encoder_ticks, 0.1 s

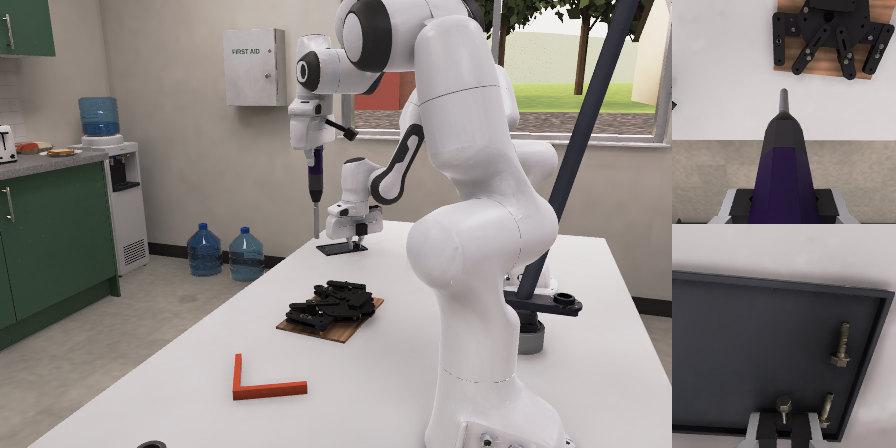R joints -65 38 41 133 -58 29 -114, 523 -497 19, 0 0 -100, -67 -74 0, 8. L joints 32 17 18 93 -6 70 51, 504 -113 357, 2 0 -100, 0 100 0, 34. Camera 18 1080 545, 33 -91 -26, -94 -34 -1
1308,2486,2514,3563,1386,2374,750,8,2407,2243,2249,3106,1978,2843,2624,34

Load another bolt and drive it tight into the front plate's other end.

1311,2488,2510,3562,1382,2373,752,9,2408,2243,2249,3105,1977,2845,2624,24
